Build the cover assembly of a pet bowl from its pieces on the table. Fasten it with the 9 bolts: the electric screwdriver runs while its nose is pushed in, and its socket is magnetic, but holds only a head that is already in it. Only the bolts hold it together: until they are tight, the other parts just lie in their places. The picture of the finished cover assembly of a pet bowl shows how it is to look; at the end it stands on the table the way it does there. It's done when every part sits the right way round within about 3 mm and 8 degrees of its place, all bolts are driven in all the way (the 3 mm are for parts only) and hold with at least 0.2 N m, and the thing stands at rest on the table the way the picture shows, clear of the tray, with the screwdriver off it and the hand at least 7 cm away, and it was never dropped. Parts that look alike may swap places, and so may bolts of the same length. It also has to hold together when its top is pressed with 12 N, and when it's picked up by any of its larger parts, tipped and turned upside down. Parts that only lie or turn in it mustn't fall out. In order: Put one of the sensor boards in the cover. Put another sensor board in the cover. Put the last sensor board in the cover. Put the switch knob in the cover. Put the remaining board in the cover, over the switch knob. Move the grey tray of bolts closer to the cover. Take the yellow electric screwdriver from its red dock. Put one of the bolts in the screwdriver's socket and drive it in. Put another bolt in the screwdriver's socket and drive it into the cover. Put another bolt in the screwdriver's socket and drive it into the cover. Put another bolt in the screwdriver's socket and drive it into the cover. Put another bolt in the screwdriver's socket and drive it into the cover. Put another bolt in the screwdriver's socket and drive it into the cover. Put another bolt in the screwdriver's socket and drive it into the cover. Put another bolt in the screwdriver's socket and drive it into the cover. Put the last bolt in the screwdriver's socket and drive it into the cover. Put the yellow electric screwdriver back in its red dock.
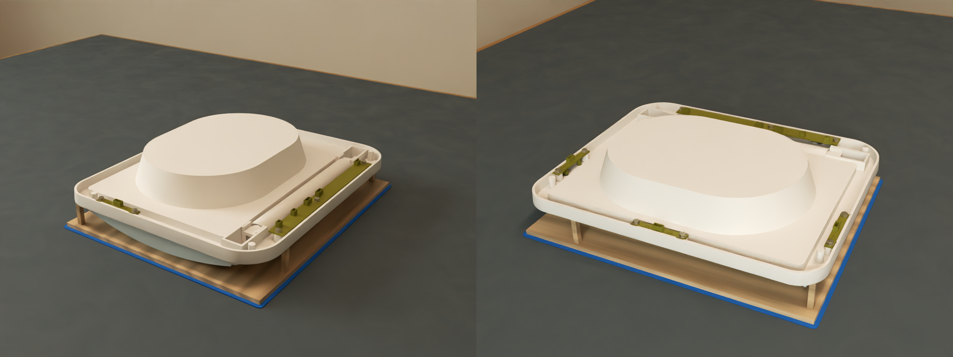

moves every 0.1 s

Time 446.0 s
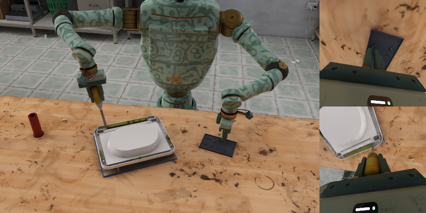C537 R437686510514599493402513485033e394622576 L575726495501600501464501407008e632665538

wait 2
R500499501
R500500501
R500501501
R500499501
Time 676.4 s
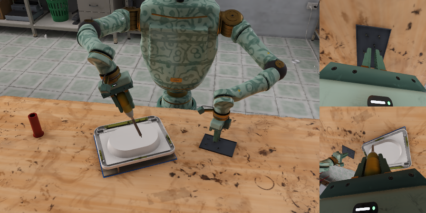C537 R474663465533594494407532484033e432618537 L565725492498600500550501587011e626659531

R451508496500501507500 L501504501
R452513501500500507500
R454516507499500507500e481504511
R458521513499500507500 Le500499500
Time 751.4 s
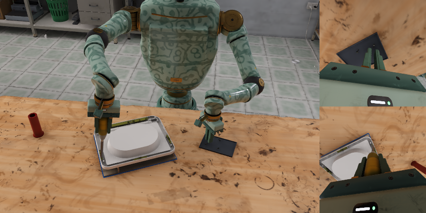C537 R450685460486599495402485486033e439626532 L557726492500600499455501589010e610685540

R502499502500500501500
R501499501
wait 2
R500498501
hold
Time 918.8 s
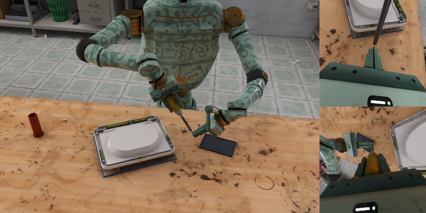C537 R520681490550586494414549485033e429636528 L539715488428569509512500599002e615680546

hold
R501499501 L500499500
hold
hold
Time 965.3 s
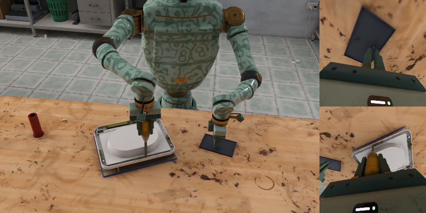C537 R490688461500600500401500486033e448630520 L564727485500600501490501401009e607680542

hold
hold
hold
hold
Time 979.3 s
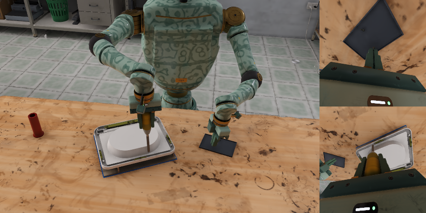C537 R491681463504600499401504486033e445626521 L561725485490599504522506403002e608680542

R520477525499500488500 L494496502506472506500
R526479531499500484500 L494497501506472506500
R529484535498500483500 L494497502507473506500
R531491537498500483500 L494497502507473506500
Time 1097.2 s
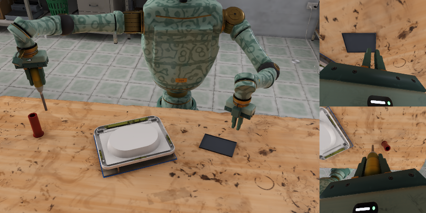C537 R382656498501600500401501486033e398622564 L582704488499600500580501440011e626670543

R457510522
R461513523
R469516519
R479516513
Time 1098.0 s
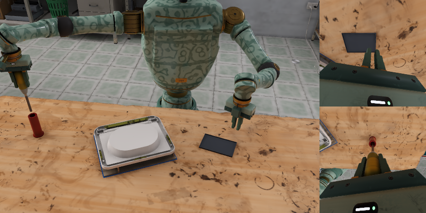C537 R362666508500600501401500486033e395626570 L582704488499600500580501440011e626670543

hold
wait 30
R501501501
R502503501
R502508501
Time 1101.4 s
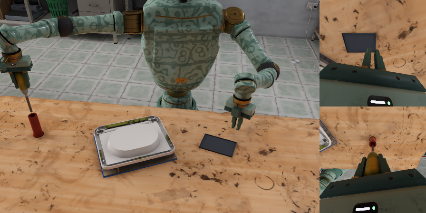C537 R363667508500600500401500486033e395627571 L582704488499600500580501440011e626670543

R501515501
R500522500
R500527499
R500529499
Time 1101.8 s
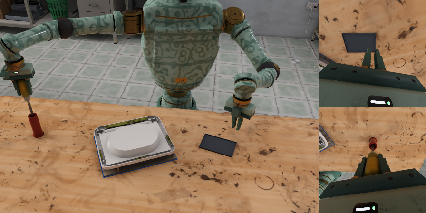C537 R363675508500600501401500486033e394629572 L582704488499600500580501440011e626670543

R500529500
R501528500
R501525500
R501519501
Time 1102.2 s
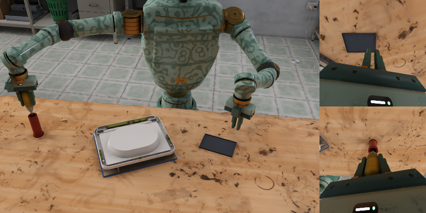C537 R363689507500600501401500486033e394632572 L582704488499600500580501440011e626670543

R501514502
R500510502
R500506501
hold
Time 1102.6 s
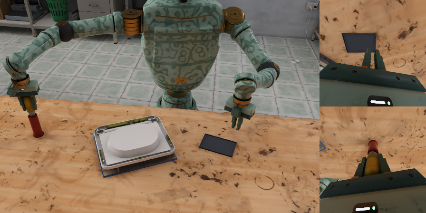C537 R363696508500600500401500486033e394633572 L582704488499600500580500440011e626670543

R500500501
R500499501
hold
R501498500
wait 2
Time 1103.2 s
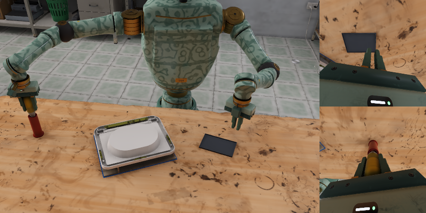C537 R363696508500600500401500486033e394633572 L582704488499600500580501440011e626670543

hold
R500500501
R501501501
R501502501
R500502501
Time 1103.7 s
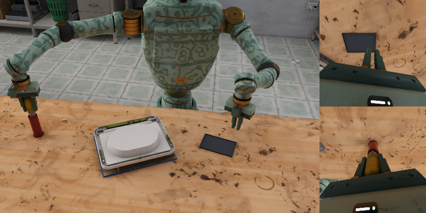C537 R363697508500600500401500486033e394634572 L582704488499600500580501440011e626670543

hold
R501500501
R501500501
R501501501
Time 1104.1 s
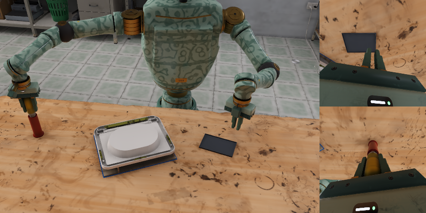C537 R363698508500600500401500486033e394634572 L582704488499600500580500440011e626670543

hold
R500498501500500500500
R501498501
hold
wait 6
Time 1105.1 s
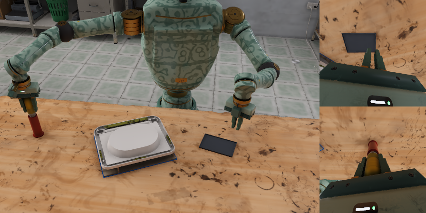C537 R363698508499600500401499486033e394634572 L582704488499600500580500440011e626670543

R501499501500500499525
hold
hold
hold
hold
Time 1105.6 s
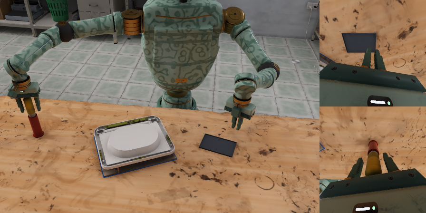C537 R363698508500600500401500486058e394634572 L582704488499600500580501440011e626670543

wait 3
R500497501
R500493501
R500486501
R500478501
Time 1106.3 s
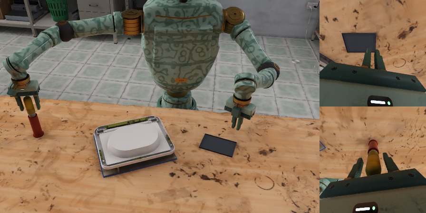C537 R363695508500600500401500486058e394633573 L582704488499600500580501440011e626670543

R500470500
R500463500
R501460500
R501461500
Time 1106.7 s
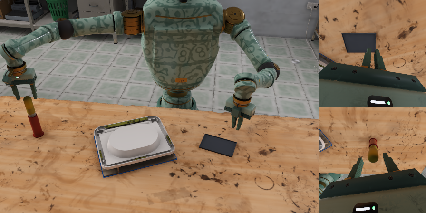C537 R363681508500600500401500486058e394630573 L582704488499600500580501440011e626670543

R501468500
R501478500
R500487500
hold
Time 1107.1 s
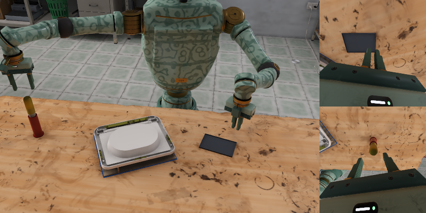C537 R363669508500600500401500486058e395628571 L582704488499600500580501440011e626670543

hold
hold
hold
hold
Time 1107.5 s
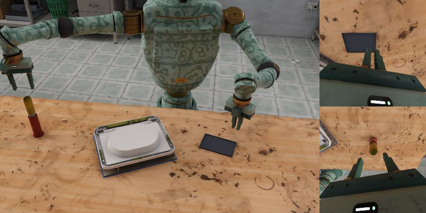C537 R363669508500600500401500486058e395628571 L582704488499600500580501440011e626670543

hold
hold
hold
hold
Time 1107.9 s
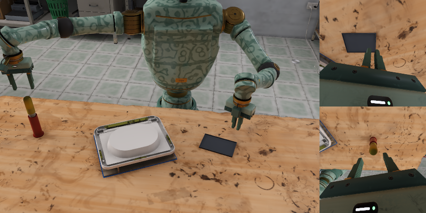C537 R363669508500600500401500486058e395628571 L582704488499600500580501440011e626670543

done
